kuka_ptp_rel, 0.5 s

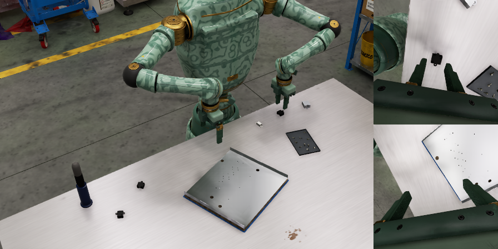R joints 87 62 -87 112 -129 105 -73, 440 -300 187, -1 0 -100, 100 0 -1, 110. L joints 74 42 -102 125 -149 94 -27, 328 153 58, -1 0 -100, 100 6 -1, 39. Torso joints 326. Base. Camera 1616 -1015 1380, -68 35 -64, 50 86 -5

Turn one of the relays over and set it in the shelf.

L: PTP_REL {A1 -1.29, A2 -0.61, A3 -0.46, A4 -1.49, A5 -0.86, A6 -1.20, A7 0.24}
